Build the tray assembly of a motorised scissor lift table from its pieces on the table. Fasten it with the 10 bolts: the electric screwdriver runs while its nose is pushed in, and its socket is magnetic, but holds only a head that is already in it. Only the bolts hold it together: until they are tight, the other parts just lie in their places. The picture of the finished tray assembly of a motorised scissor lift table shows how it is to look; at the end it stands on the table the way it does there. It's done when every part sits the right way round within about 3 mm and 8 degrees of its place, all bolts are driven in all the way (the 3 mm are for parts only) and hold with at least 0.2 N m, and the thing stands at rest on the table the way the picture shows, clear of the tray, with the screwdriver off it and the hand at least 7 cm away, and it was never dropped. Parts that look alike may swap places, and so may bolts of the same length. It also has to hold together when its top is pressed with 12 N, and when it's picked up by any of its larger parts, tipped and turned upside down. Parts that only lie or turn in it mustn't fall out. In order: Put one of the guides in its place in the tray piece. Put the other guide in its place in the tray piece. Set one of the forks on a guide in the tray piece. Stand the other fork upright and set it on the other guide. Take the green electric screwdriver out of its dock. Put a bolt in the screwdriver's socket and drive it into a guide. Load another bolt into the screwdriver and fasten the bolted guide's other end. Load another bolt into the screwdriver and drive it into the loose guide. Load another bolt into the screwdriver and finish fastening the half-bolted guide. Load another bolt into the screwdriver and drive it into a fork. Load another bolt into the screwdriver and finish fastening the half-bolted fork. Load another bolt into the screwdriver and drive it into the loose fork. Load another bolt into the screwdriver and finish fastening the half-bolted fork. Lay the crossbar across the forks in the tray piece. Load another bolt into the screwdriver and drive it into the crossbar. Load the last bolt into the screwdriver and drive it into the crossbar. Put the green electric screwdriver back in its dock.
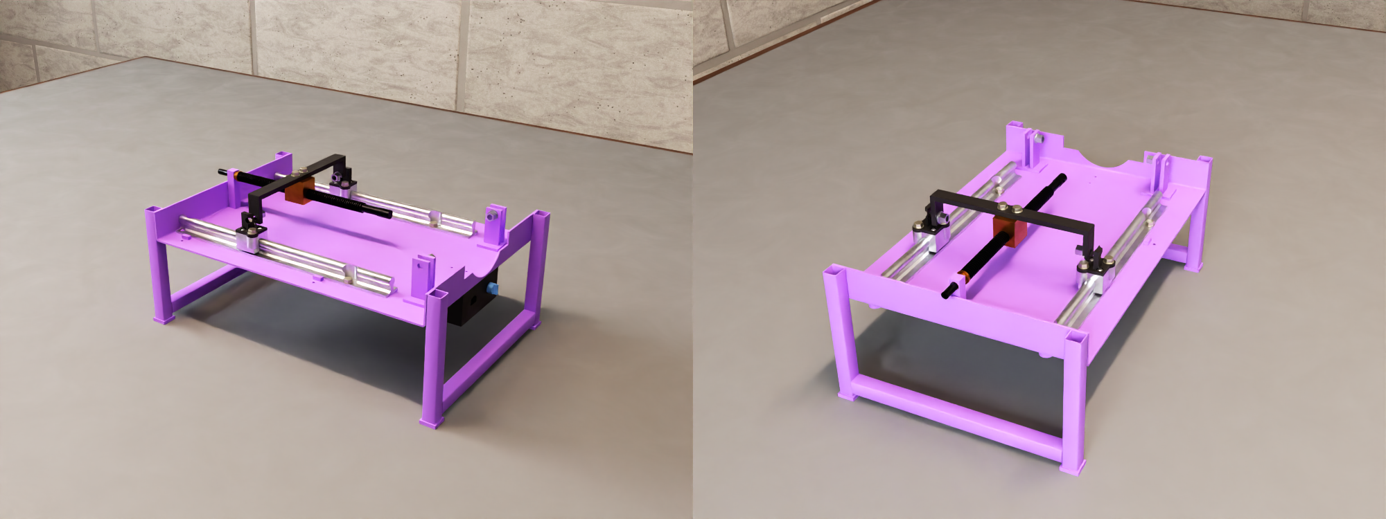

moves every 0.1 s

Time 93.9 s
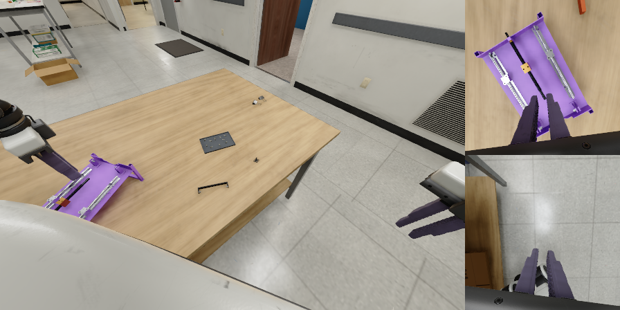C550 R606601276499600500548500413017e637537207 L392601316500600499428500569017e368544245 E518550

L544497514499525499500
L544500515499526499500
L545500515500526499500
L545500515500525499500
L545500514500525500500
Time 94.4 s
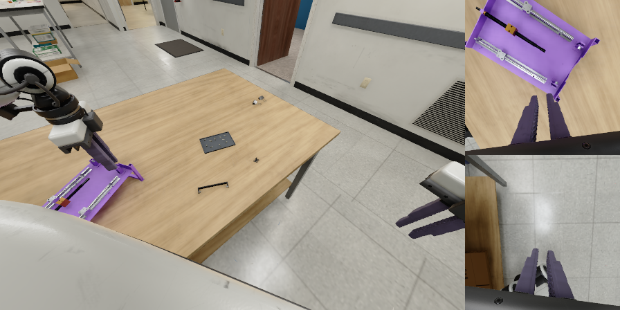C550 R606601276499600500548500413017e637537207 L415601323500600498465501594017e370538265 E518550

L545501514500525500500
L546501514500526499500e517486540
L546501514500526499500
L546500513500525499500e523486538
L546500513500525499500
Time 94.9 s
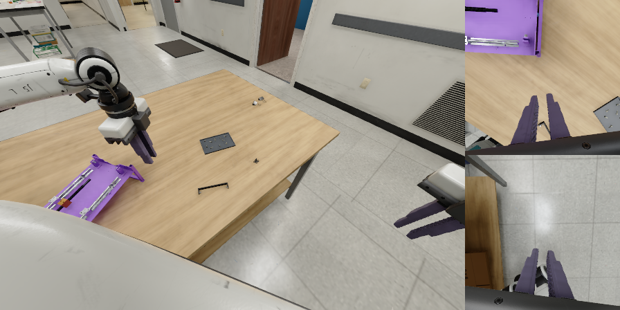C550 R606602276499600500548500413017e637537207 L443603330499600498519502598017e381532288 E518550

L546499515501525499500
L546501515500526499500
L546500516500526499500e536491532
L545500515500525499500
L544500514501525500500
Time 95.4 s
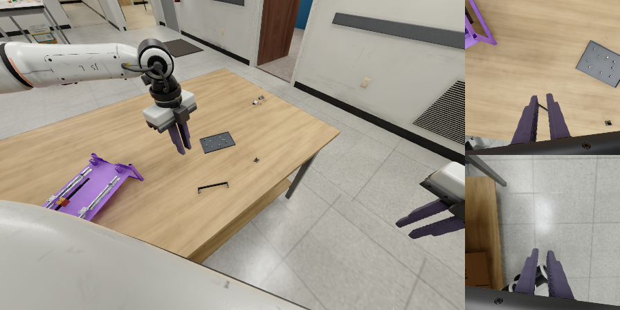C550 R606601276499600500548500413017e637537207 L469601338498600498563503577017e401525307 E518550

L544500513501526499500
L545500514500526499500
L545500515500525499500
L545501515501525500500
L545500516501525500500
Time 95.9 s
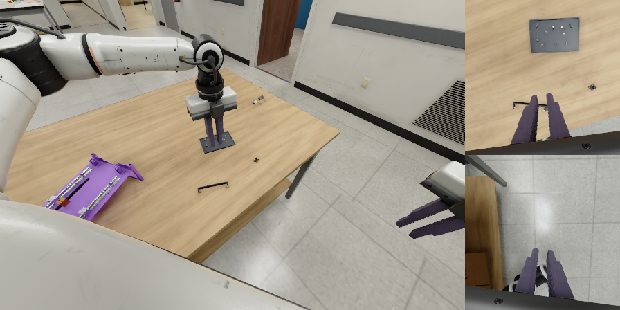C550 R606601276499600500548500413017e637537207 L491601345498600499590502543017e424526318 E518550

L544500516501526499500e545500510
L542505515501526499500
L539510513501525499500
L536517512501525499500
L533524511501526500500
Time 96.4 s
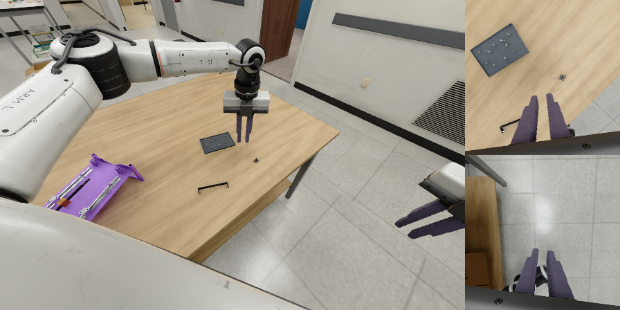C550 R606601276499600500548500413017e637537207 L517606353498600500599502490017e449530321 E518550

L530530510501525500500
L528534509501523499500
L522532508501519499500
L515527507501515500500
L508520505501509500500
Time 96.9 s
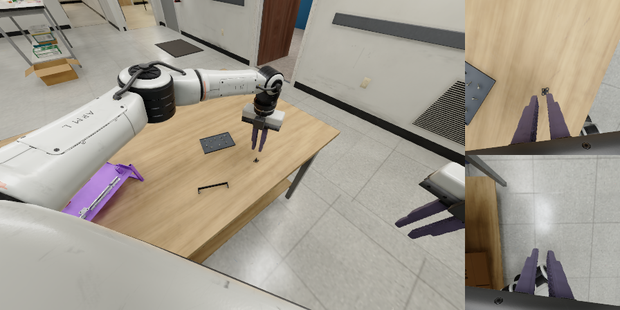C550 R606601276499600500548500413017e637537207 L530623357498600500587502451017e468540318 E518550

L503513503501504500500
L501506502
L500502501
hold
hold
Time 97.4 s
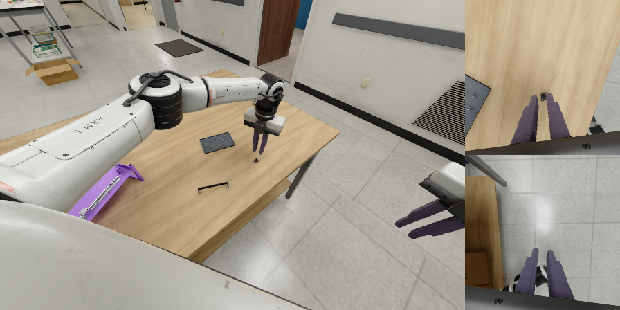C550 R606601276499600500548500413017e637537207 L531626357498600501585502448017e470543318 E518550

hold
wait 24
L500502500
L501505500
L501511499
L500516498
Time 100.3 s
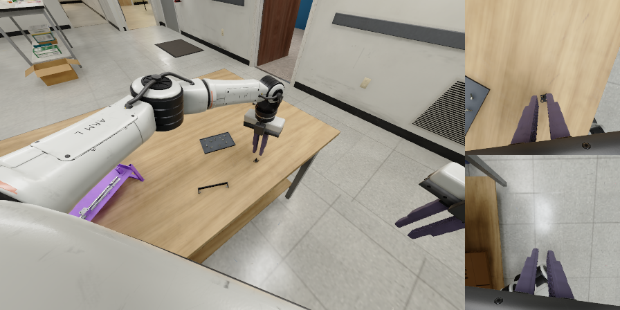C550 R606601276499600500548500413017e637537207 L531628357498600501586502448017e470544317 E518550

L499516499
L500514500
L500512500
L500510501
L500507501
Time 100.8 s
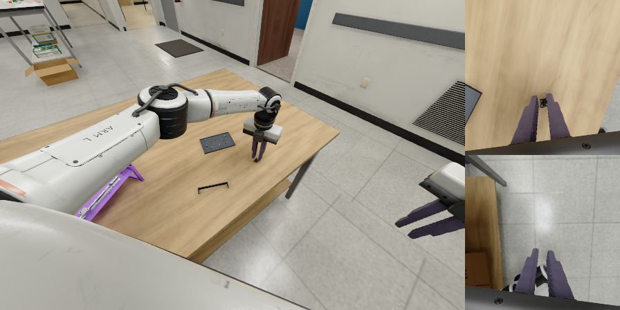C550 R606601276499600500548500413017e637537207 L531636357498600501586502448017e471548316 E518550

L500505500
hold
hold
L501500500500500500483
hold
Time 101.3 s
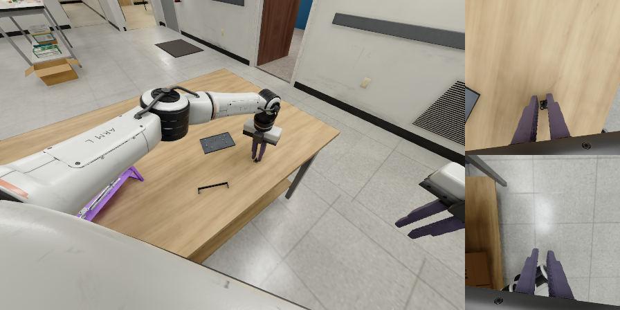C550 R606601276499600500548500413017e637537207 L531637357498600501586502448017e472549316 E518550

L500500500
hold
hold
hold
hold
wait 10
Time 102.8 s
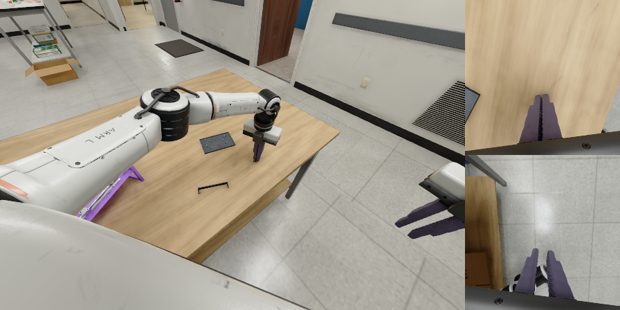C550 R606601276499600500548500413017e637537207 L531637357498600501586502448003e472549316 E518550

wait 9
L500499500
L500496500
L500492500
L499485500
L499477500
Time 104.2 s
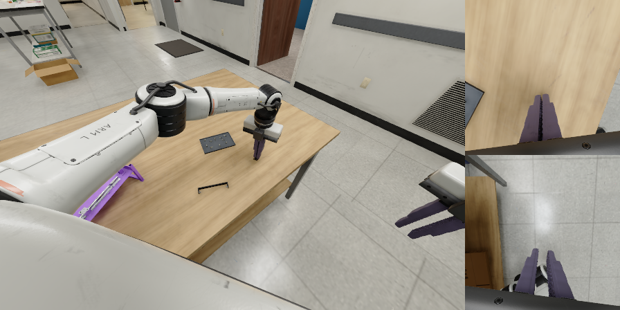C550 R606601276499600500548500413017e637537207 L531634357498600501586502448003e471547317 E518550

L500468500
L500462499
L500457499
L501454500
L502453500
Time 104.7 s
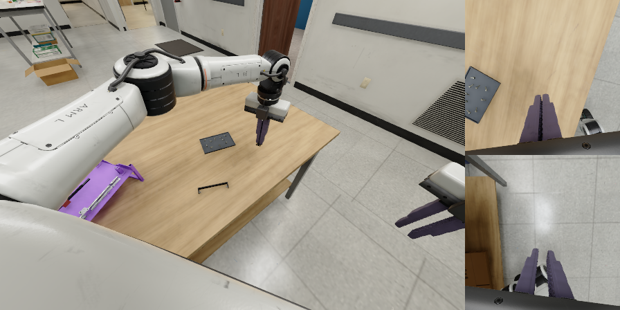C550 R606601276499600500548500413017e637537207 L531609357499600501586502448003e467535318 E518550

L501455500
L500460500
L500467500
L501477500
L501486500
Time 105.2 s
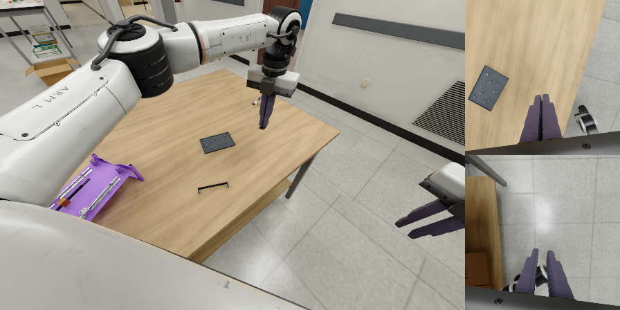C550 R606601276499600500548500413017e637537207 L532591357498600501586502448003e468525317 E518550

L500494500
L500498500
hold
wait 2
R499500501 L498500501 B500500504
R497500504500499500500 L494500501500499499500 B500500512
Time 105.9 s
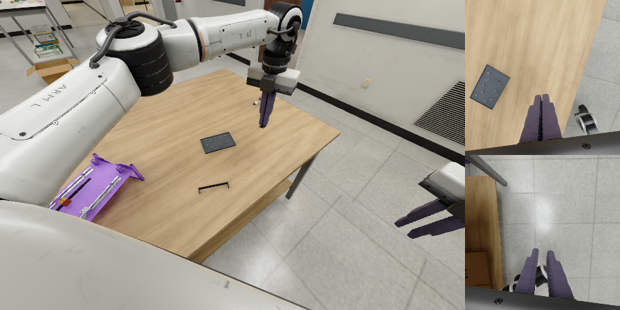C550 R606601276498600500549501413017e637537207 L531590357498600501586502448003e469525318 E518550

R494500509500497500500 L487500503500498499500 B501500522
R492500513500496500500 L482500504500497500500 B501500532
R491500515500496500500 L480500504499496500500 B501500541
R490500515500497500500 L479500503499496500500 B501500548
R490500514500497500500 L480500503500496500500 B501500555
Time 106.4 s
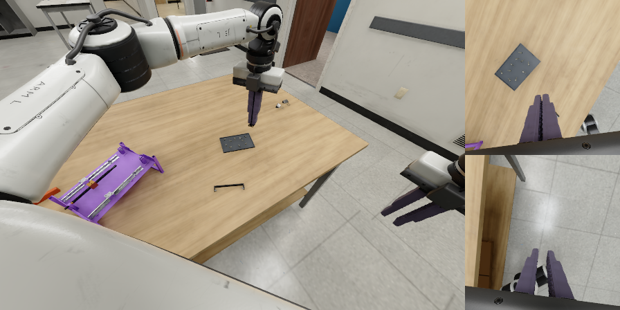C550 R602601283498600499554500416017e636537216 L522590359499600501588501453003e458524320 E518550

R491500512500496500500 L482500503500496500500e484496502 B501500562
R492500511500496500500 L484500502499497500500 B502500568
R493499510 L485500501499497500500 B502500572
R494500508501498499500 L488500501500498501500 B502500576
R495500506501498499500 L490500501500498501500 B502500578
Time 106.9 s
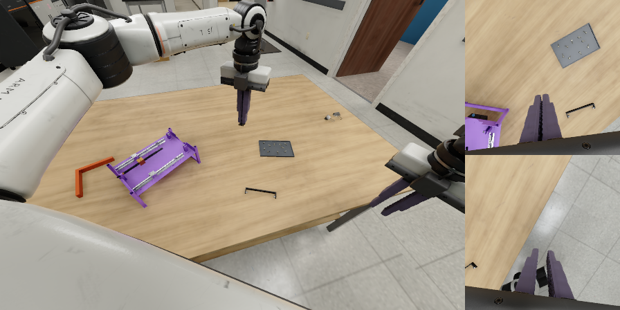C550 R598601289499600499559500419017e635538219 L513590360499600501591502459003e454523322 E518550

R496500504500498500500 L493500500 B502500579
R497500503 L495500500 B502501579
B502501577
R500500499 L501499500 B501500575
R503500497501501500500 L505500499 B501500571
